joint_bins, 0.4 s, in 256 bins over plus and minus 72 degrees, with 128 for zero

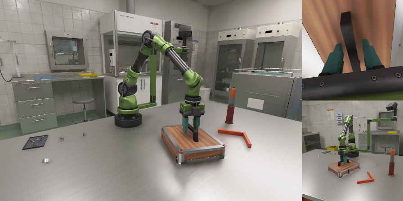R joints -20 27 -10 104 -10 58 17, 407 82 81, 0 0 -100, 43 90 0, 41. Camera 826 -476 386, -76 60 -25, 62 79 1

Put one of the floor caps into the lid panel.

128 127 128 128 128 129 128 126
